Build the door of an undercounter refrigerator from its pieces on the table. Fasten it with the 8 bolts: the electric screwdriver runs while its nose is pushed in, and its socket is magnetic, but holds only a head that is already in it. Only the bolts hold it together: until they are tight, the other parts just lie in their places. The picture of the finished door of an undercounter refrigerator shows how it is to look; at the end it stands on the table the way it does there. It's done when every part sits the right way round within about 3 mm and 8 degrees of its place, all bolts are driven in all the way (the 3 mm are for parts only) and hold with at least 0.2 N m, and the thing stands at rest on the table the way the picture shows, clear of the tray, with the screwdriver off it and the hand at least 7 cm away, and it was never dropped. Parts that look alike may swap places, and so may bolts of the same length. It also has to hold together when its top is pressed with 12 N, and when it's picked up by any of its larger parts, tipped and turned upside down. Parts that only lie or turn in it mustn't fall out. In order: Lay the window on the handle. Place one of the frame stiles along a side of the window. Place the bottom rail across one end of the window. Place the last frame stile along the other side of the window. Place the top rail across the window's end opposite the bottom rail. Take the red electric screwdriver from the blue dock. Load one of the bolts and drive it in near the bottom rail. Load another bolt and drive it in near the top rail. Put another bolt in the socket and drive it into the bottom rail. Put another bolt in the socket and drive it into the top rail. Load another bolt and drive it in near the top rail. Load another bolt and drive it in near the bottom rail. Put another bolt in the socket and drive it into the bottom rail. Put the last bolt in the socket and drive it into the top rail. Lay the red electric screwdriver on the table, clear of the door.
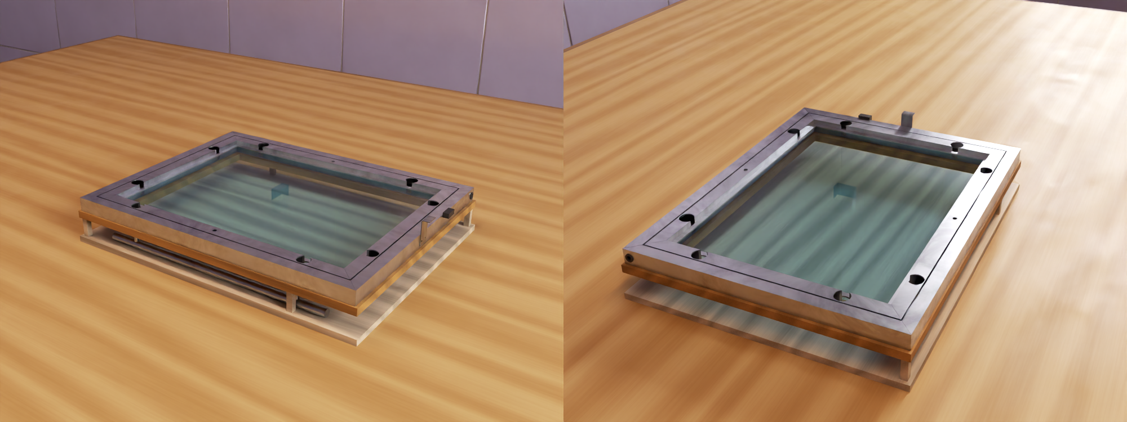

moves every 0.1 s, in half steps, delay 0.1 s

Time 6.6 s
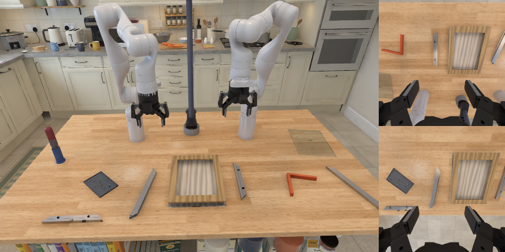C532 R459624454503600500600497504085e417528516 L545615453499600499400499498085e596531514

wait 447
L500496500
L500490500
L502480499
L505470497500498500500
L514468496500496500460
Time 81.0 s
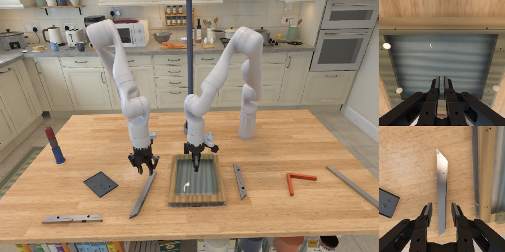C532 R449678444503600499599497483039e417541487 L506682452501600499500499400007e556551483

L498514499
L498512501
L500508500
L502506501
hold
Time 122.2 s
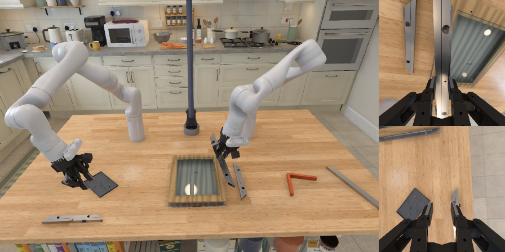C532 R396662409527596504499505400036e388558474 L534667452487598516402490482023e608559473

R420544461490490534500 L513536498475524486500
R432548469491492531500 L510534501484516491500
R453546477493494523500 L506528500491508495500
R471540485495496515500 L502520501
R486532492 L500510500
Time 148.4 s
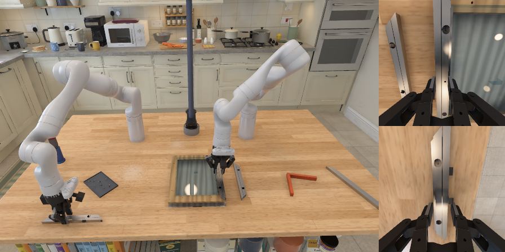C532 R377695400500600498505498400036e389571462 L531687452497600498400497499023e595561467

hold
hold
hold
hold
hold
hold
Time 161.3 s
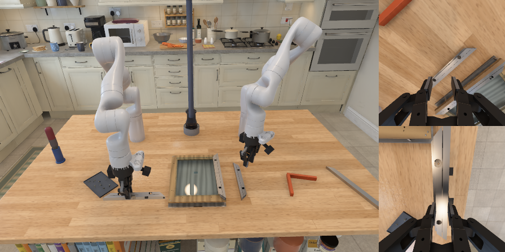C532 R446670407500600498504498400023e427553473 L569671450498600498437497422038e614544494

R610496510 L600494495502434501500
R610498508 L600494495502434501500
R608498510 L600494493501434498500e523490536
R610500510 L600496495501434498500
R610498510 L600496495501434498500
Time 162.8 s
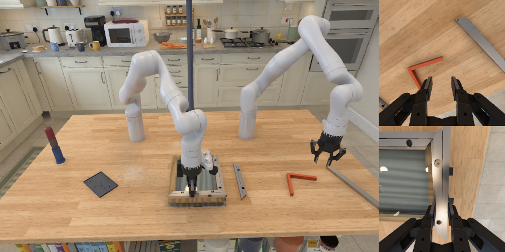C532 R500676413500600499504499400023e459566471 L648669446501600500592499460038e630544507

L602502495500434500500
L598504494500436500500e534528485
L596506493501438498500
L581514493501446498500
L566522495501456498500
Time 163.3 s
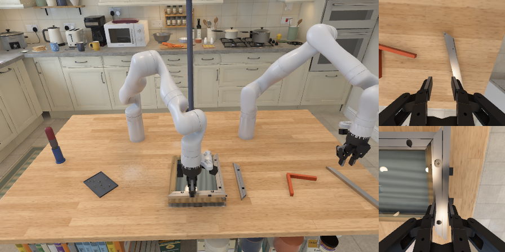C532 R501676413500600498504498400023e459566471 L673671445501600501599499516038e638552502

L543530496500470500500
L526530495499482498500
L513524498499490498500
L504516499
L501510498
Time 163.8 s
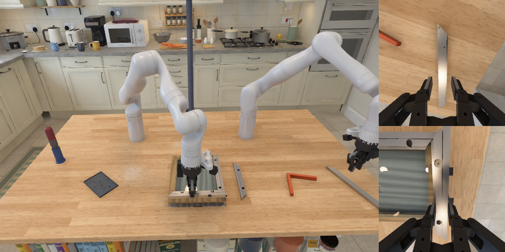C532 R501676413500600498504498400023e459566471 L679677444501600501594499533038e642556499

hold
hold
hold
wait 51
R499502502
R499508504
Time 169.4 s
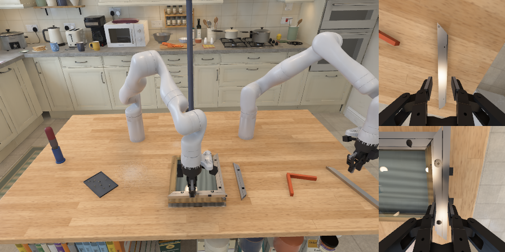C532 R501676413500600498504498400023e459566471 L679678444501600501595499533038e642557498

R500514508500502500500
R500522513
R500528515
R500530515
R500528515
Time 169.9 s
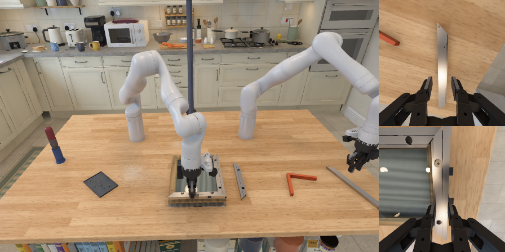C532 R500681415500600499503499400023e459566471 L679678444501600501595499533038e642557498

R501524511
R501516504498500499500
R499510502
R499506502
R500504500
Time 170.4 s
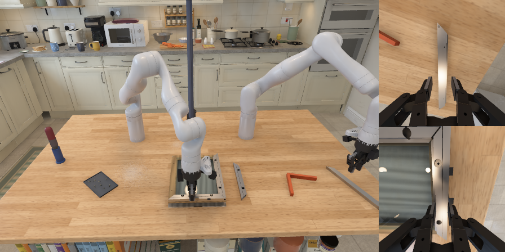C532 R500686417500600498503498400023e460567471 L679678444501600501595499533038e642557498

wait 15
R501504502
hold
R501502504
R500502506
R500504506
R501504504
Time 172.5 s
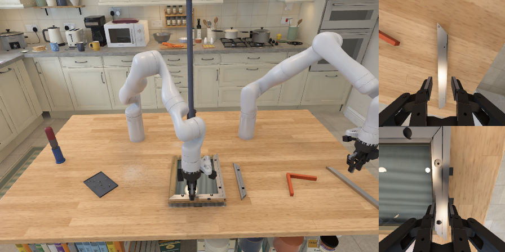C532 R501686418500600497503498400023e460566471 L679678444501600501595499533038e642557498

R501502504
hold
R501502502
R501504502
hold
R502506501
hold
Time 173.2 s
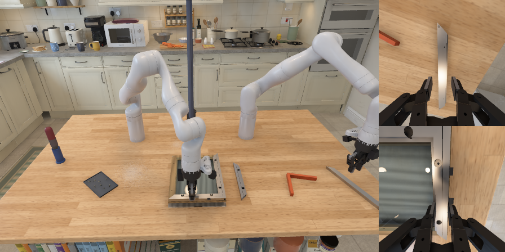C532 R500687418500600497503497400023e460566472 L679678444501600501595499533038e642557498

hold
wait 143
L500502500
L500512500
L500528500
L499548502
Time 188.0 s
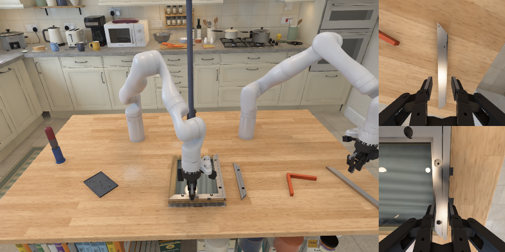C532 R501687418500600498503498400023e460566471 L679679444501600501594499533038e643558497

L500558500
L502558501
L500548500500500500500
L500530500
L498520499
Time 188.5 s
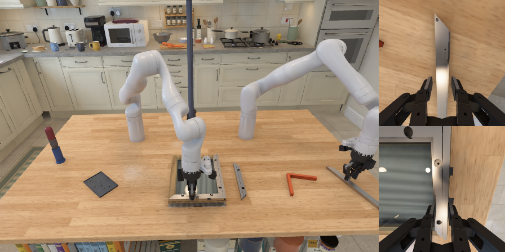C532 R501687418500600498503498400023e460566471 L679693444501600501594499533038e646564494

L500510500
L499508502
L500504500
hold
L500502500
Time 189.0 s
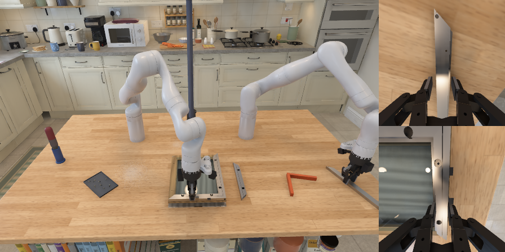C532 R501687418500600498503498400023e460566471 L679695444501600501594499533038e647565493

L500500500500500500462
hold
hold
hold
hold
hold
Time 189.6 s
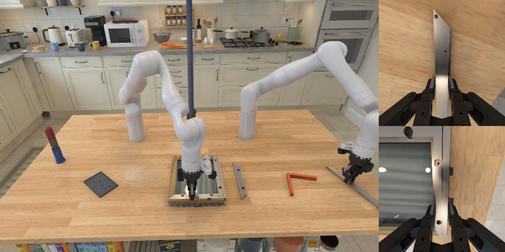C532 R501687418500600498503498400023e460566471 L679695444501600501595499533023e646565493

L502500501
hold
hold
hold
hold
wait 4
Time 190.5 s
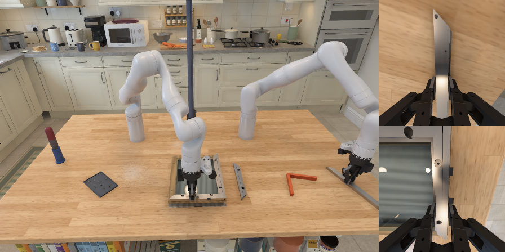C532 R501687418500600498503498400023e460566471 L679695444501600501594499533023e647565493

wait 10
L500498500
R500502500 L500492500
R500500500500500500515 L500482500
L500466500
L500454500
L494440500501496502500
L484434499500492506500
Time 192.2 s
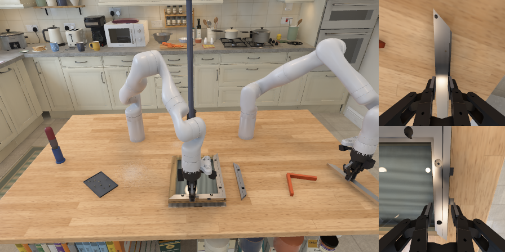C532 R501687418500600498503498400038e460566471 L679687444501600501594499533023e644560496

R498490499 L464436495501484511500
R500480500 L450440493504474514500e484478512
R500466500501502498500 L428446489504466520500
R499458502503504497503 L416448489506460523500
R493450502509508492503 L405452488507456525500
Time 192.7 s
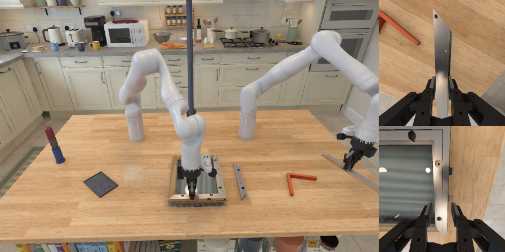C532 R500682418501600498502498400038e458563473 L666671443488599502584509553023e638554499

R489448507517514486503 L400456486510454528500
R483454509523524478495 L400460486512454529500
R481460513530530469500 L400460486514454529500
R477468514538536463500 L397464488517454528500
R475470513541538460506 L397466488519454529500
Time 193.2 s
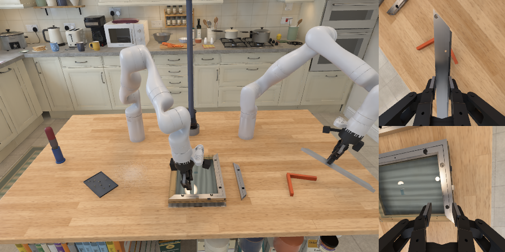C532 R497670421520597515485518403035e441561468 L640660439465594502552518584023e632550498

R475474513541538460514 L396468485522456530500
R477474514542540458500 L398470486524456530500
R477474514542540458500 L395474487527456529500
R473476515542540458500 L395478487529458530500
R474476515542540458503 L395478487531460530500
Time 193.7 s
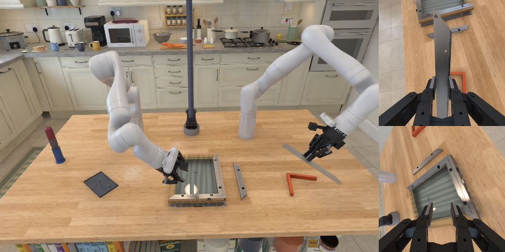C532 R491662424559574532467558425040e415566460 L613652435442581501510505599023e627549495

R473478513542540458486e403532488 L395482487533462529500e494508484
R475480513540540458500 L393486487535462529500
R474480511539540460500 L393488487537464530500
R474482511541538460500 L395490487539466531500
R474482511539538460500 L395492487541468529500
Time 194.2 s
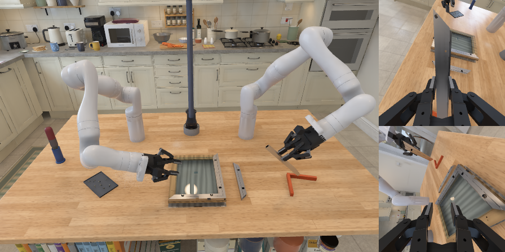C532 R484657427590536524474589463036e391575459 L585647431422563501479472594023e624551489

R480486511536536463500 L393496487543470530500
R489488509531530467500 L393498487543474530500
R502490509524522476500 L395504487545476530500
R505494506517516484500 L393506487545478530500
R510498503509510490500 L393508489548480529500
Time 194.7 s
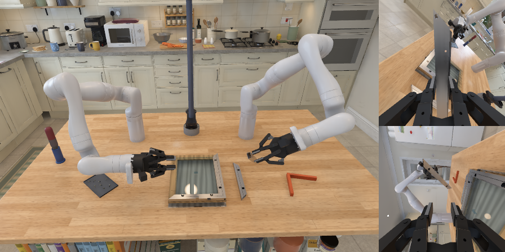C532 R481653429600506504495600494036e376585459 L558647427408540501471432567023e621559478

R510500501 L393508489548482529500
R508498500 L395512487550484530500
L397516490550488530500
L401518489548490527500
L405520488544492526500
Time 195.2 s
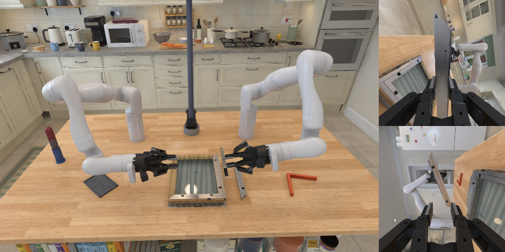C532 R482653429600503502498600497036e375586459 L530650424401514500486405527023e616573464

L411518490535494521500
L419516492526496516500
L435510495516498509500
L451506498509498505500
L467502498
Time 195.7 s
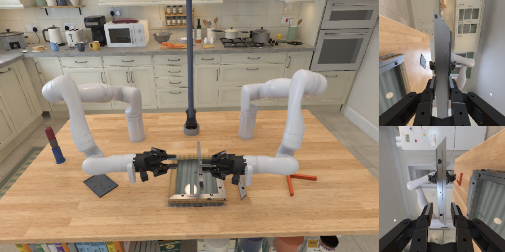C532 R482653429600503502497600497036e375586459 L510654422400500499500400501023e608584455

L479500500
L492500500500500500500
hold
L500500500
hold
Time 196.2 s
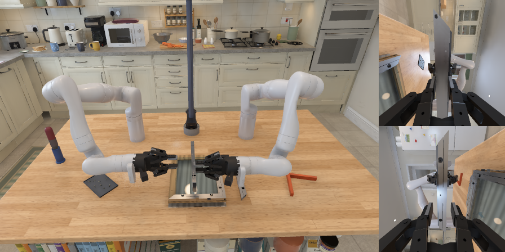C532 R482653429600503502497600497036e375586459 L506654422400499498501400500023e607585454

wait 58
R506500500
R516500501
R535502502
R548502502
R552502501
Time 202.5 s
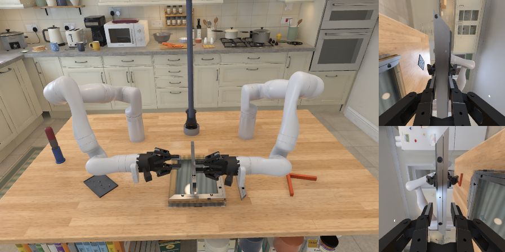C532 R489653430600502502498600497036e379587457 L506654422400499498501400500023e607585454

R542500500
R531500501
R521500500
R514500502
R508500500
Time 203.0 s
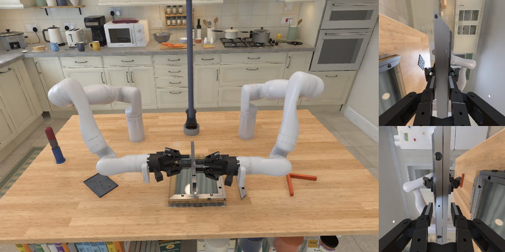C532 R496653430600503502498600497036e383588454 L506654422400499498501400500023e607585454

R504500499
hold
R502500501
R500500500499500502464
hold
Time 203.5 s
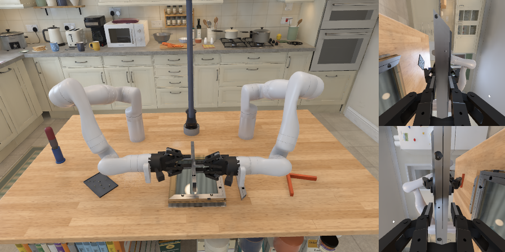C532 R497654430600503502497600497033e383588454 L506654422400499498501400500023e607585454

R500500500
hold
hold
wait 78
L500500500500500500521
hold
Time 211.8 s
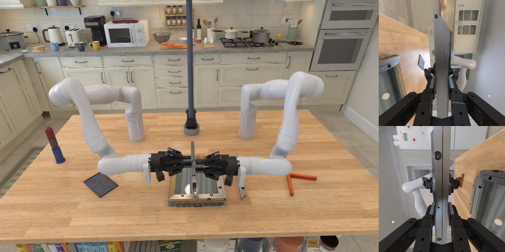C532 R497654430600503502497600497023e383588454 L506654422400499498501400500023e607585454

hold
hold
hold
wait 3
L502500499
L511500499
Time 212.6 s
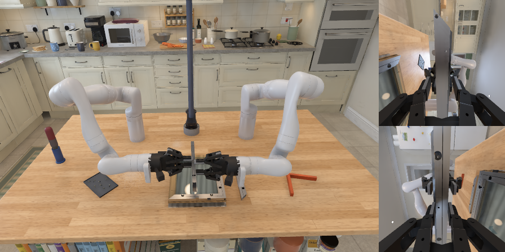C532 R497654430600503502497600497023e384587454 L506654422400499498501400500044e607585454

R498500501 L523500501
R491500502501500502500 L535500500
R484502504502500509500 L546498501498502499500
R479504508500500521500 L556500502493504496500
R474508515498500533500 L558502507486510492492
